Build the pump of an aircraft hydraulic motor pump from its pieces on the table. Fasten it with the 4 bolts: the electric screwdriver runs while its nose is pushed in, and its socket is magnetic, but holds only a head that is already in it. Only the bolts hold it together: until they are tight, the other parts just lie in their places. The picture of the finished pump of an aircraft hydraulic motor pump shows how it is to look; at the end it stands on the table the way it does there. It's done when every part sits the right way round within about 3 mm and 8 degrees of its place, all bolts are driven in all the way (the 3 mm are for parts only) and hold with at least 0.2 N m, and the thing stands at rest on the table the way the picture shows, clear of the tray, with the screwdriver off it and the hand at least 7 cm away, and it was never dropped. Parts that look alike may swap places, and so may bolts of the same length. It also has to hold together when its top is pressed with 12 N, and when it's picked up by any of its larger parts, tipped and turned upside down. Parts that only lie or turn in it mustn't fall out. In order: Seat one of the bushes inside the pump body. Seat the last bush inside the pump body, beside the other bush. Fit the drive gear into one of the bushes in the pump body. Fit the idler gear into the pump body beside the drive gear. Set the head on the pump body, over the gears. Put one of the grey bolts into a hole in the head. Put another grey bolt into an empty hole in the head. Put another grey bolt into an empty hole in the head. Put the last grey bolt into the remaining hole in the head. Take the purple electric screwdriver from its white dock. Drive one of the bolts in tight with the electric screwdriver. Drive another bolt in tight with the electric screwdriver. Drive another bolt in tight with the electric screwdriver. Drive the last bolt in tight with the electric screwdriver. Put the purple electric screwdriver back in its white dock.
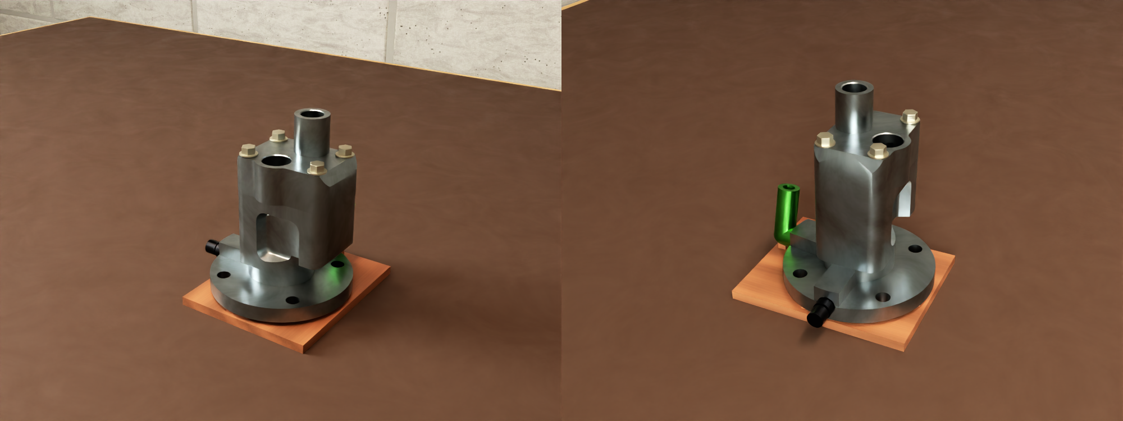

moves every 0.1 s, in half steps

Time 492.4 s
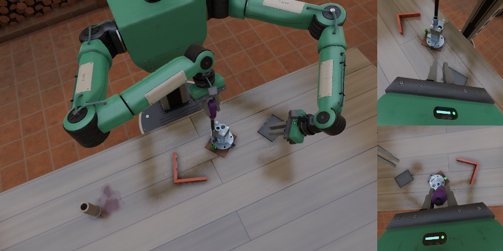C563 R505703365516594470412500453028e417656333 L557729357433570525535500594015e607676435

hold
R498502501
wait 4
R498504501
R498506501
R498508501
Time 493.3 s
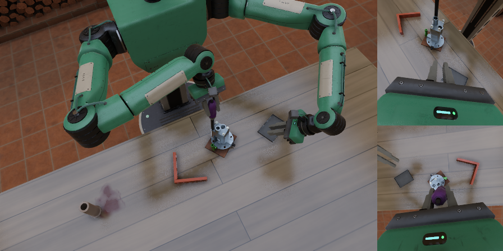C563 R506704365516594470412500453028e417657333 L557729357433570525535500594015e607676435

R498510501
R498510501
hold
R497508499
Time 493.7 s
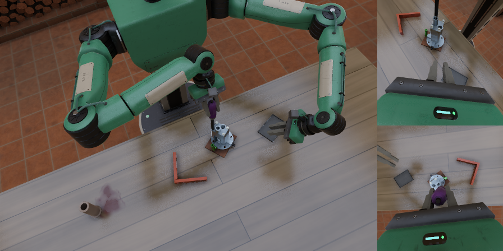C563 R505704365516594470412500453028e418657333 L557729357433570525535500594015e607676435

hold
R497508499
hold
R497508499
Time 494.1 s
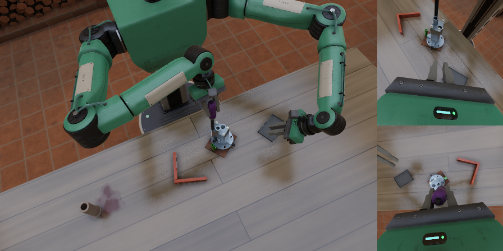C563 R505705365517594470412501453028e417657333 L557729357433570525535500594015e607676435

hold
R498508501
R498508501
hold
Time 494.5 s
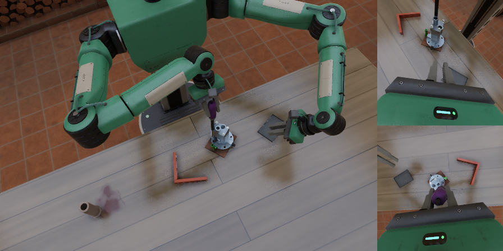C563 R505705365517594470412501453028e417657333 L557729357433570525535500594015e607676435

R497510499
hold
hold
hold
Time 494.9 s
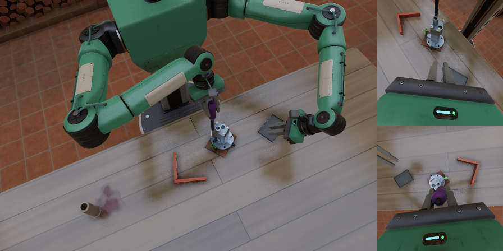C563 R505705365517594470412501453028e417658333 L557729357433570525535500594015e607676435

hold
hold
R498508501
hold
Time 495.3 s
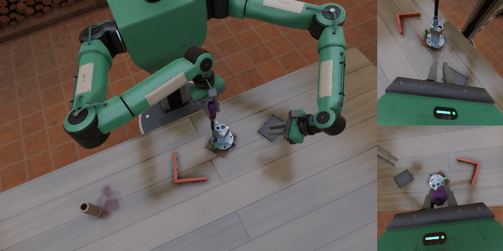C563 R505705365517594470412501453028e417658333 L557729357433570525535500594015e607676435

R498508501
hold
R497510499
hold
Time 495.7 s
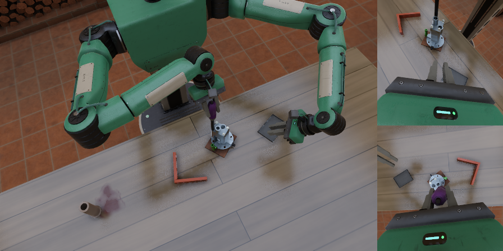C563 R505705365517594470412501453028e417658333 L557729357433570525535500594015e607676435

hold
hold
hold
hold
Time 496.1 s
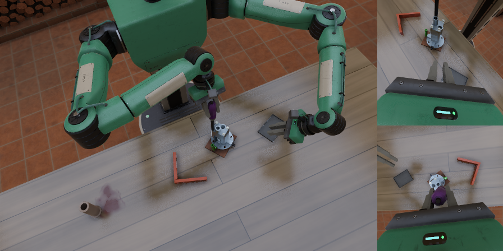C563 R505706365517594470412501453028e417658333 L557729357433570525535500594015e607676435

hold
R499508498
hold
hold
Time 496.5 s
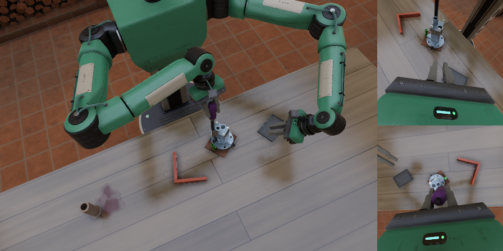C563 R506706365517594470412501453028e417658333 L557729357433570525535500594015e607676435

hold
hold
hold
hold
hold
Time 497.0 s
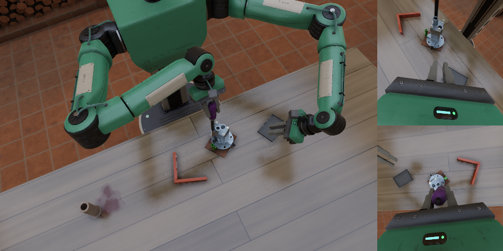C563 R506706365516594470412501453028e417658333 L557729357433570525535500594015e607676435

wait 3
R498506501
R498502501
R498494501
R498490501
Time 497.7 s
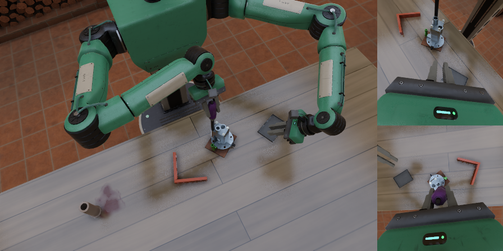C563 R506705365516594470412500453028e417657333 L557729357433570525535500594015e607676435

R498486501
R498470501
R499454503498500496500
R502444504499500492500
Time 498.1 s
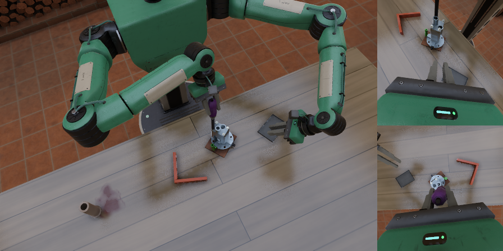C563 R506700365517594470412501453028e417655334 L557729357433570525535500594015e607676435

R505440502500500489500
R522454501498500486500
R538482503498500486500
R537516504499500487500
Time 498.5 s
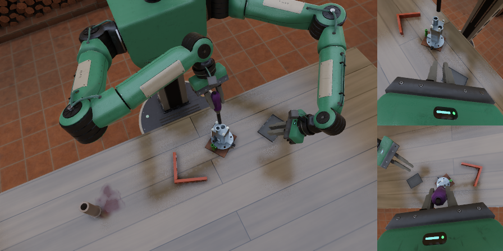C563 R511691365526592469412509453028e418652334 L557729357433570525535500594015e607676435

R523542503499500487500
R509544500
R498532501500498496500
R496516502
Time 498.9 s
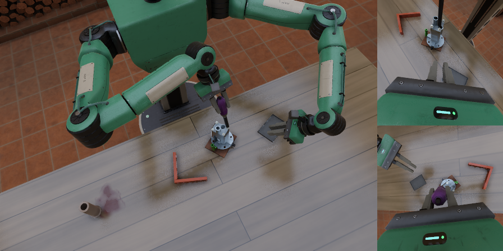C563 R514700365531590469413514453028e419658333 L557729357433570525535500594015e607676435

hold
hold
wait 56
R496498502
R494500502
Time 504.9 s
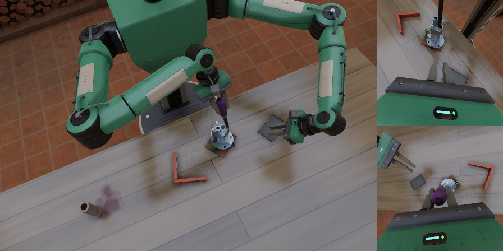C563 R514701365531590469413514453028e419658333 L557729357433570525535500594015e607676435

R494502502
R494504502
R496504502
R496504502
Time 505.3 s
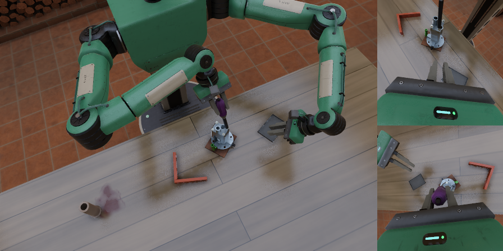C563 R514702365531590469413514453028e418659333 L557729357433570525535500594015e607676435

R499502503
R501500502
R503500501
R504502500
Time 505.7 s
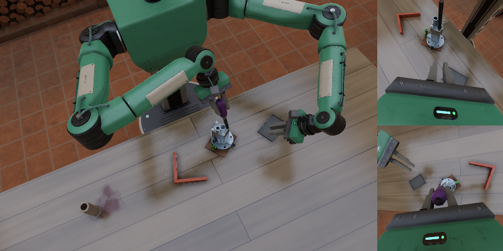C563 R514703365531590469413514453028e419659333 L557729357433570525535500594015e607676435

R504502500
R504502500500500500500
R507502501499500503500
R512500502500500504500
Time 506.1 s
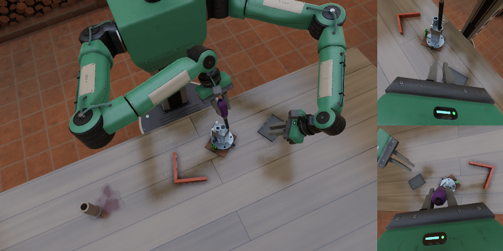C563 R515703365529591469413512453028e421659333 L557729357433570525535500594015e607676435

R515500500500500509500
R517500499500500511500
R518500501500500511500
R515500500500500511500
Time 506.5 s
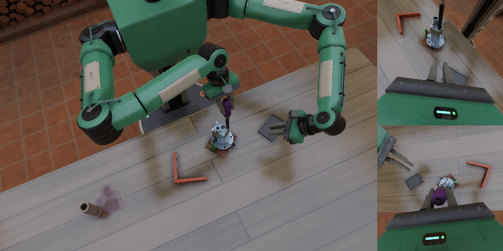C563 R518703365521593470412505453028e428657335 L557729357433570525535500594015e607676435

R509502500500500509500
R503504501
R498506501
R496506502
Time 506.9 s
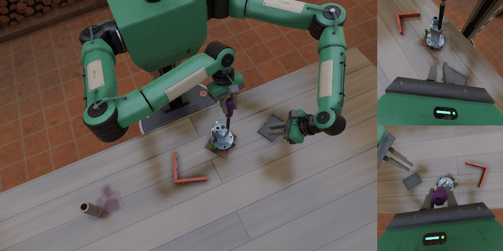C563 R520703365516594469412500453028e431656336 L557729357433570525535500594015e607676435

R496508502
hold
hold
R496506502
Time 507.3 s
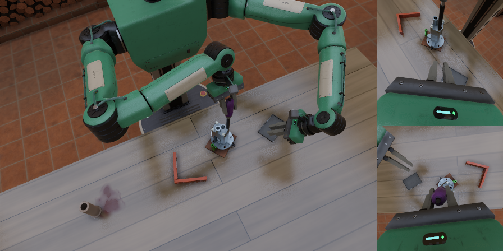C563 R520703365516594469412500453028e431656336 L557729357433570525535500594015e607676435

hold
hold
R498506501
hold
